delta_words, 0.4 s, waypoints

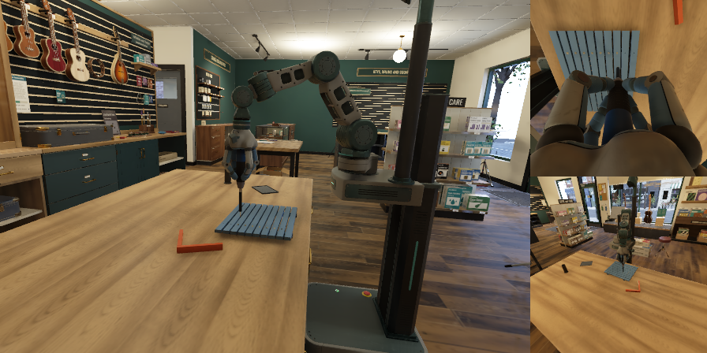R -78 204 951, 0 100 1, -57 -1 82, 24, tips 0 -23 155, 21 0 155, 0 21 155, -22 0 156. Base. Camera 398, 1 21 98, 100 -4 0

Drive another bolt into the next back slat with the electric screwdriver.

R left 27 down 3 near 30 tipaway 0 close 15t501513494i471503482m505475485r525503485 B500500500
